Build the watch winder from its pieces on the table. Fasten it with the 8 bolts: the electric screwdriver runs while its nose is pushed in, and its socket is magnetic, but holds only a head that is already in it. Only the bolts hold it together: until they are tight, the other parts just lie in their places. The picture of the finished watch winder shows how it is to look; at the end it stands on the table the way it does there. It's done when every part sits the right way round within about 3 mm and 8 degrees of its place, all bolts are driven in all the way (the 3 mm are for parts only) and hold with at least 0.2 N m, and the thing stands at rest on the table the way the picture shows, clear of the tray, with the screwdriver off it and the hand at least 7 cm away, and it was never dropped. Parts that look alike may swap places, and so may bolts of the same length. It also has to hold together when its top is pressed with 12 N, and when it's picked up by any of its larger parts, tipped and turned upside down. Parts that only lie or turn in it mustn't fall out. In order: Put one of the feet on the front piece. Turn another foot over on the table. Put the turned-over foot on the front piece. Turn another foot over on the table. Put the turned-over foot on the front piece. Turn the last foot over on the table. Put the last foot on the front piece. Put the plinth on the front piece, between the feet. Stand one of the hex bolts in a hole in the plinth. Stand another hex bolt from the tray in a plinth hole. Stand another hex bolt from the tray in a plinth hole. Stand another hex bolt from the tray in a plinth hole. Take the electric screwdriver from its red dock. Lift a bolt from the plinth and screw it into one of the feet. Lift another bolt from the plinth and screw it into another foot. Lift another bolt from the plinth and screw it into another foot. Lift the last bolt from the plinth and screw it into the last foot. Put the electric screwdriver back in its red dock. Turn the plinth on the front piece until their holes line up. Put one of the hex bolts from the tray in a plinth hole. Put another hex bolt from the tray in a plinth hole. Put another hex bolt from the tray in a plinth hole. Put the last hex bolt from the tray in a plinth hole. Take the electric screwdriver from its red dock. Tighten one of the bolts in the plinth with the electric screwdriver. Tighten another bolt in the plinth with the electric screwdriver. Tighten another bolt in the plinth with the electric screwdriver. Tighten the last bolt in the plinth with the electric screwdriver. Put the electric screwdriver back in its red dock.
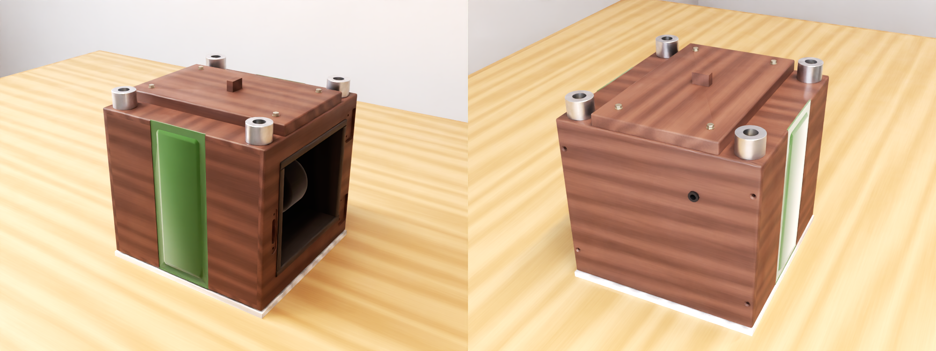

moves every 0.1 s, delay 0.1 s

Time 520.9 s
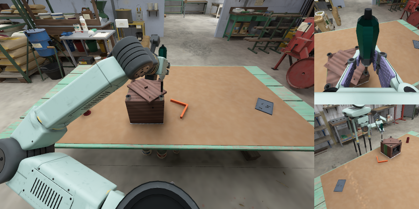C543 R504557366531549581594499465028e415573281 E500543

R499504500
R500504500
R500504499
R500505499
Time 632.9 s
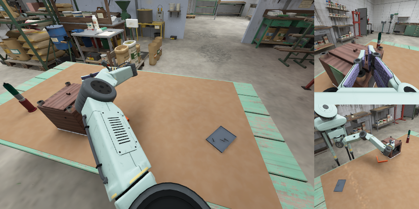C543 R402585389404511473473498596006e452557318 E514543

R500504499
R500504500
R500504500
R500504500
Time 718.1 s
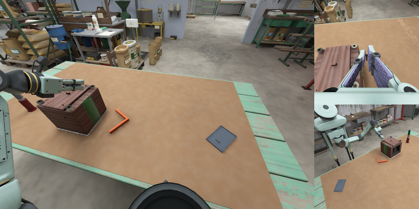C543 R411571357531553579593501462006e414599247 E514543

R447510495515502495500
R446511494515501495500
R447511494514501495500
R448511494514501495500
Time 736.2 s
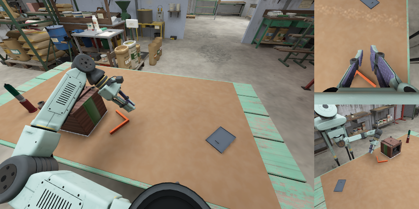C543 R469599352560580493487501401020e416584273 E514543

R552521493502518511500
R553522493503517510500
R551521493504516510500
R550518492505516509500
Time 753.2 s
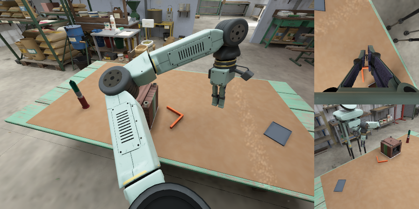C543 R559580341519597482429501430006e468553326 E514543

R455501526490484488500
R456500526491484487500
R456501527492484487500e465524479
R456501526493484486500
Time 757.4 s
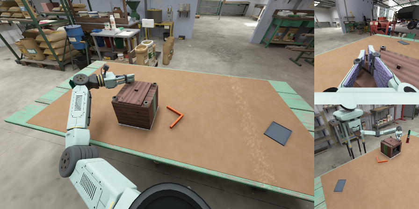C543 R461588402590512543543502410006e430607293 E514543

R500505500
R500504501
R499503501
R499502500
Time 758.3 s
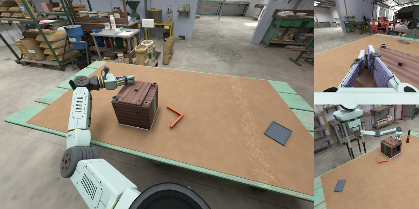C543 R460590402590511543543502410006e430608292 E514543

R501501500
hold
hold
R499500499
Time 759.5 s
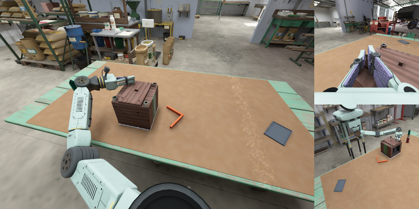C543 R461590402590512543543502410006e430608293 E514543

R499502500
R500501500
hold
hold
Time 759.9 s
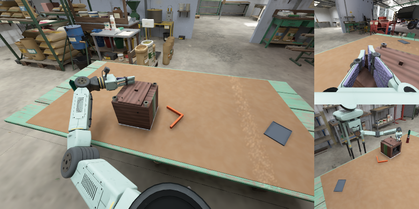C543 R461591402590511543543502410006e430608292 E514543

hold
hold
hold
hold
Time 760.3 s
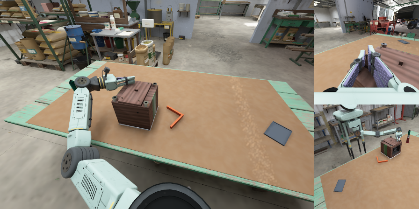C543 R461591402590511543543502410006e430608292 E514543

hold
hold
hold
R500500500500500500505
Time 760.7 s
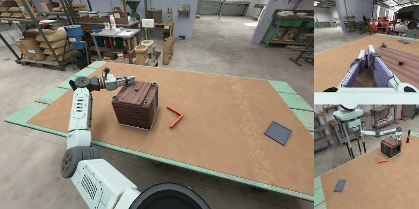C543 R461591402590511543543502410006e430608292 E514543

hold
hold
hold
hold
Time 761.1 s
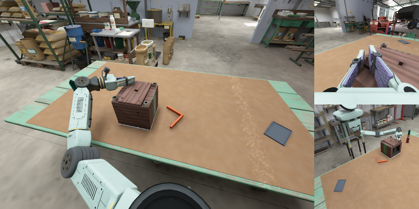C543 R461591402590511543543502410011e430608292 E514543

hold
hold
hold
hold
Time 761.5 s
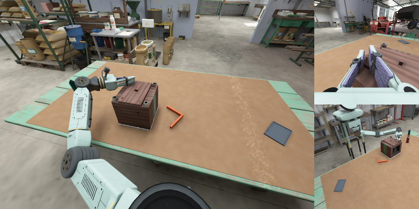C543 R461591402590511543543502410011e430608292 E514543

hold
hold
hold
hold
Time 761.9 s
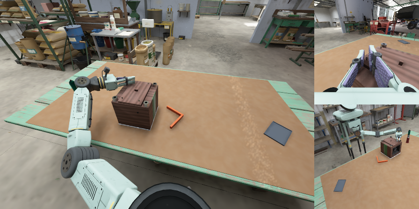C543 R461591402590511543543502410011e430608292 E514543

hold
hold
hold
hold
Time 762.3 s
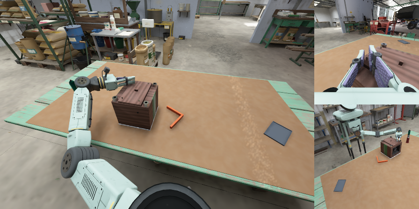C543 R461591402590511543543502410011e430608292 E514543

hold
hold
hold
hold
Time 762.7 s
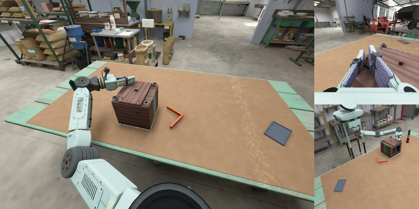C543 R461591402590511543543502410011e430608292 E514543

hold
hold
hold
hold
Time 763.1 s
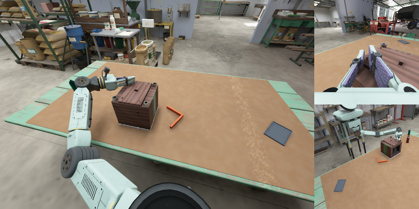C543 R461591402590511543543502410011e430608292 E514543

hold
hold
hold
hold
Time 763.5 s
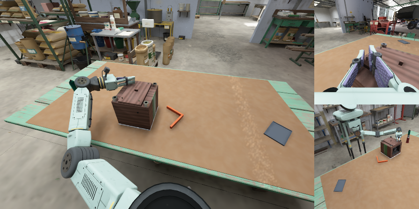C543 R461591402590511543543502410011e430608292 E514543

hold
hold
hold
hold
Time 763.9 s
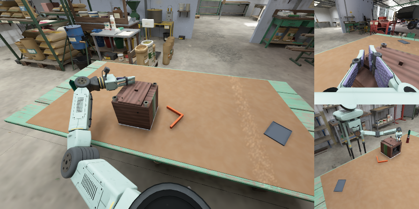C543 R461591402590511543543502410011e430608292 E514543

hold
hold
hold
hold
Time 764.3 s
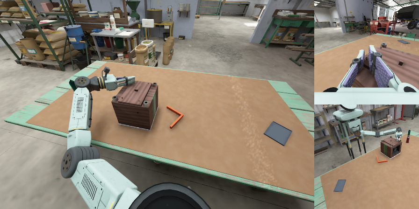C543 R461591402590511543543502410011e430608292 E514543

hold
hold
hold
hold
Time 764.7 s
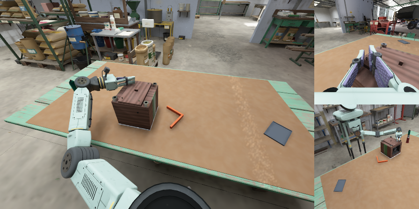C543 R461591402590511543543502410011e430608292 E514543

hold
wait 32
R500499500500500500540
R500495500500500500540
R499490500500499500540
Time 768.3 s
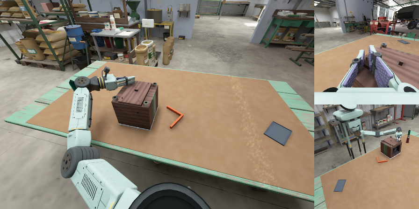C543 R461591402590511543543502410013e430608292 E514543

R496486499500498501539
R486488498499494502500
R471494496498487503500
R457502495497480504500
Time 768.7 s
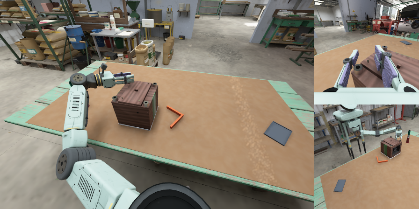C543 R457586402586514549549502413049e429606291 E514543

R451508494496477505500
R449512494495476505500
R449515494495477504500
R448516493494476504500
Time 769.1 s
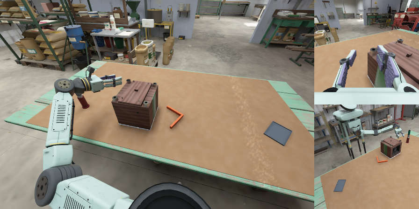C543 R436590399564523573575501434056e422608276 E514543

R450515493494476504500e490493466
R450514492494476503500
R448515492493476502500
R449517492493477502500
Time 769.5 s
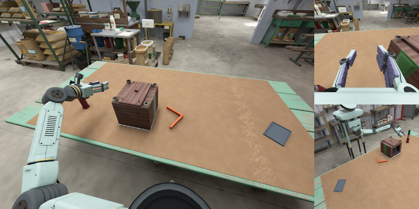C543 R414597396534532588593501464056e418607262 E514543

R449517492493476502500
R451518491493476501500
R451519490493476500500
R454519491493478499500
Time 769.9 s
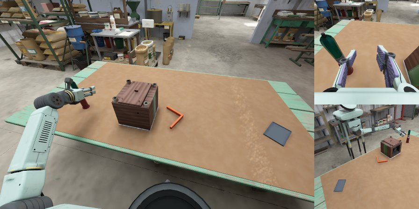C543 R392605393502542591600500498056e415601253 E514543

R456519492493479499500
R464519494495483499500
R477517497497490500500
R490513500498495500500
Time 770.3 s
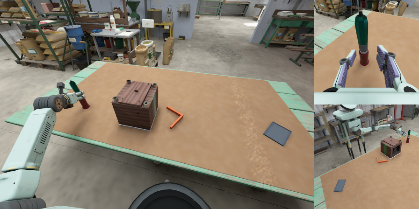C543 R375613390478549584597500525056e414597252 E514543

R498509501
R500506500
hold
hold
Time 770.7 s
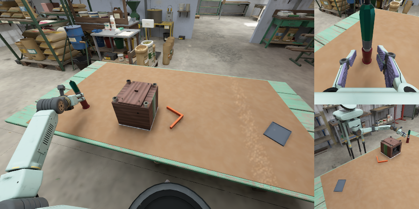C543 R374616390477550583596500527056e414598253 E514543

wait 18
R499500503
R498500507500501500496
R497499513500502500500
R496499518500503500494
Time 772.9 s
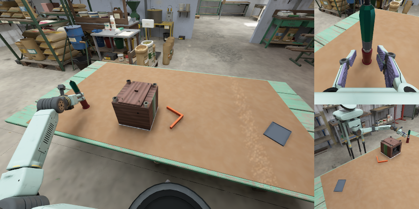C543 R374616391477550583597500526055e414598254 E514543

R496500521
R495500520500501500497
R496500516
R496500511
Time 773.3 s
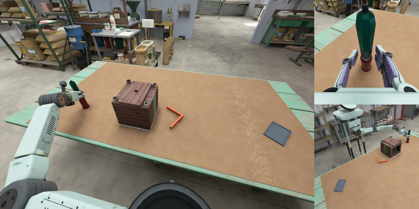C543 R372616399480550584597500523045e415596264 E514543

R498501506500500501497
R499500504
hold
hold
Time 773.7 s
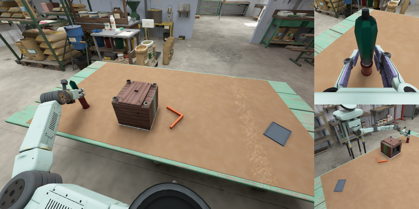C543 R371616403480550584597500523042e416595268 E514543

R499500500
R499500500500500500460
R500500500500500500460
R500500500500500500463
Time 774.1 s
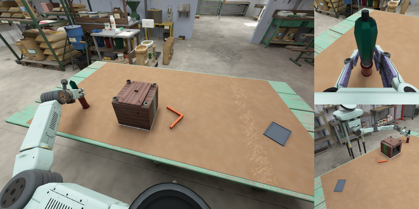C543 R371616403480550584597500523037e416595268 E514543

hold
hold
hold
hold
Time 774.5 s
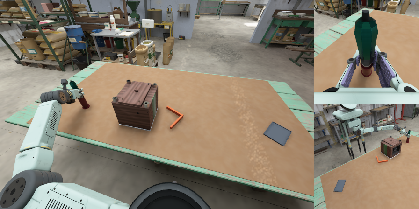C543 R371616403480550584597500523029e416595268 E514543

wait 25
R500499500
R500494500
R500487500
R500476500
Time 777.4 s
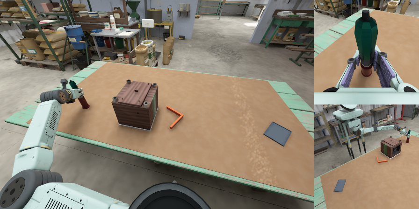C543 R371614403480550584597500523029e416594268 E514543

R501468500
R501463499
R502461498
R502464499
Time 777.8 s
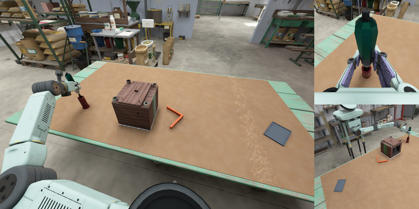C543 R371601403480551584597500523029e415589268 E514543

R501468499
R502473499
R506476497501502500500
R520477492501508500500
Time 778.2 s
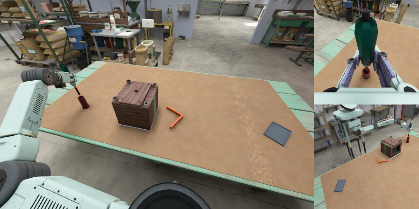C543 R372589402480550584597500522029e415581269 E514543

R534475486500514500500
R542474483500517500500
R547475481500519500500
R548480481500520499500
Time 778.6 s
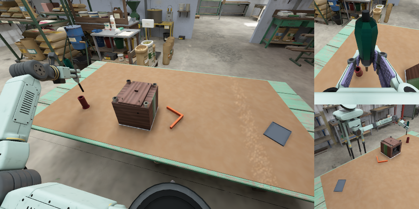C543 R387578396497550587600501503029e414580263 E514543

R549482480500521499500
R551483479500521500500
R551483479500520500500
R551482480500521500500
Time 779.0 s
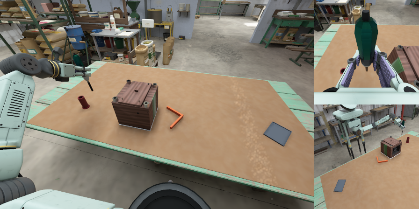C543 R408571388522550584597501474029e413581258 E514543

R550482480500521499500
R550483480499521499500
R551482478499521500500
R550482477500521500500
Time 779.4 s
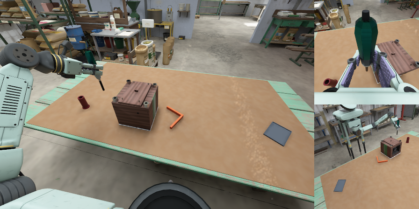C543 R429563379546550573585500447029e413582259 E514543

R550483477500521499500
R548487480500520499500
R543490483500517500500
R530497487500512500500
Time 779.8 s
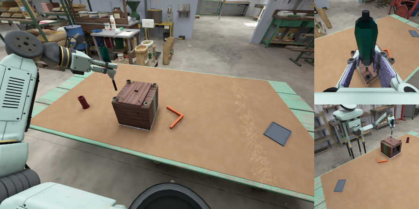C543 R450557370565550557566500425029e413581262 E514543

R518503492500508499500
R507507496500504499500
R502507499
hold
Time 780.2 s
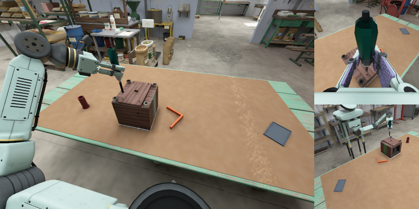C543 R456558367570550551558500419029e414583264 E514543

hold
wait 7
R500500499
R499502498
R498504498
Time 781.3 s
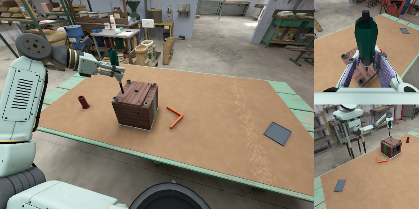C543 R456559367570550551558500419029e414584264 E514543

R498506497500501501500
R498507496
R497507496
R497507498
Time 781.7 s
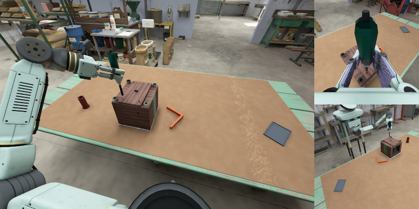C543 R456562366570551550558501418029e414585263 E514543

R498506499
R499505500
R500504500
R500503500
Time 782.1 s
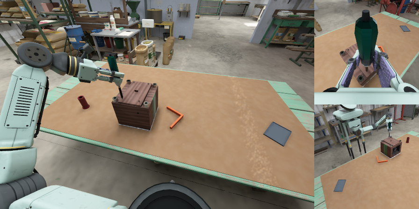C543 R455565365570551550558501418029e414587262 E514543

R500503500
hold
R501502500499500500500
hold
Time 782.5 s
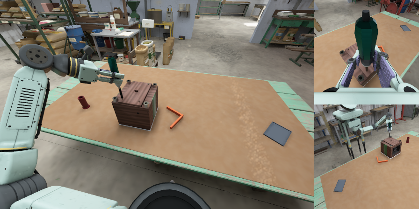C543 R455565365570551550558501418029e414588262 E514543

hold
hold
hold
R500502500
